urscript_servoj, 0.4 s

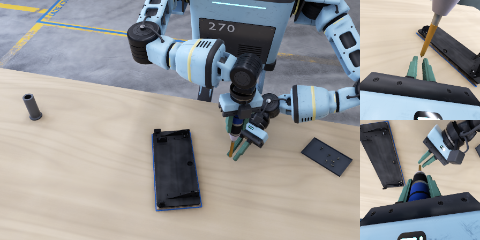R joints 107 3 -85 83 -96 94 53, 475 55 209, 1 0 -100, -44 90 -1, 35. L joints 76 40 -102 118 -18 -54 -91, 462 63 56, 76 -44 -48, -50 -87 1, 14. Torso joints 446. Base. Camera 1185 43 959, -67 -15 -72, -23 97 1
servoj([1.8722, 0.0545, -1.4835, 1.4400, -1.6723, 1.6426, 0.9243]) # right
rq_move(173) # right
servoj([1.3305, 0.7014, -1.7887, 2.0673, -0.3127, -0.9455, -1.5882]) # left
rq_move(223) # left
set_torso([0.446])
set_base([0.000, 0.000, 0.0000])

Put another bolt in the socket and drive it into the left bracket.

servoj([1.8918, 0.0518, -1.4690, 1.4378, -1.6552, 1.6604, 0.9249]) # right
rq_move(197) # right
servoj([1.3176, 0.7187, -1.7929, 2.0887, -0.3306, -0.9535, -1.5859]) # left
